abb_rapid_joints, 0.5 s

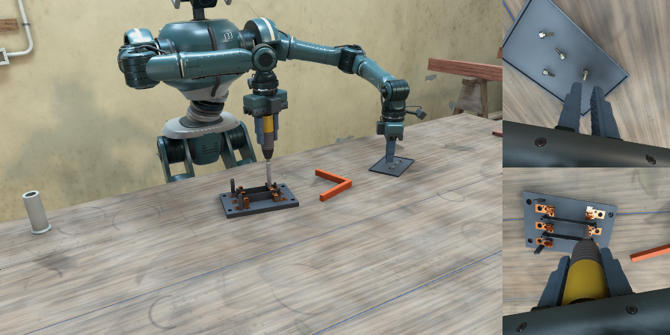R joints 92 11 -89 82 -88 91 -119, 471 11 183, -1 0 -100, -18 98 0, 35. L joints 66 59 -76 76 -100 81 72, 502 419 45, 0 0 -100, 82 -58 0, 13. Torso joints 356. Base. Camera 1364 -434 529, -84 37 -40, 43 90 -6
T_ROB_R: MoveAbsJ [92.2,10.8,-89.3,82.2,-87.6,91.3,-118.8], vmax, fine, tool0;
T_ROB_R: g_MoveTo 34.6;
T_ROB_L: MoveAbsJ [66.4,59.1,-76.1,76.3,-100.1,80.9,71.5], vmax, fine, tool0;
T_ROB_L: g_MoveTo 12.6;
Set_torso [355.6];
Set_base [0.0,0.0,0.0];

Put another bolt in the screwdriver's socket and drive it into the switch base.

T_ROB_R: MoveAbsJ [91.9,10.6,-89.4,81.9,-87.9,91.1,-118.8], vmax, fine, tool0;
T_ROB_R: g_MoveTo 20.2;
T_ROB_L: MoveAbsJ [66.4,59.1,-76.1,76.4,-100.1,80.9,71.5], vmax, fine, tool0;
Set_base [0.1,0.0,0.0];
